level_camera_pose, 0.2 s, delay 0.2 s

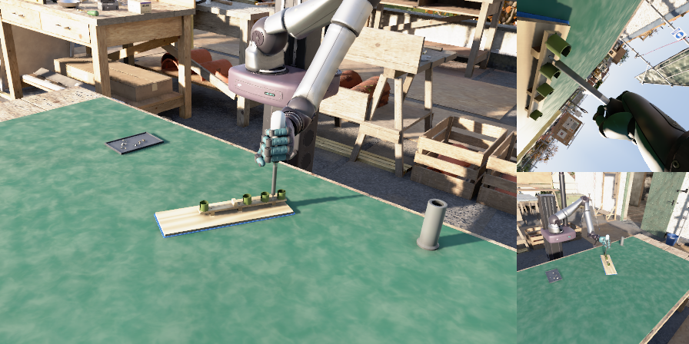R 9 448 994, -86 5 -50, 50 8 -86, 0, tips 35 66 101, 20 38 69, 6 37 69, -9 31 65, -22 30 62. Base. Camera 604, 2 44 90, 100 -5 0
R502612498414505450550508414000t500500500i500500500m500500500r500500500l500500500 B500500500

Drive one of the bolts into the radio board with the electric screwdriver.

R502612499414504450550508414000t499505498i501508486m500508487r499511490l501509486
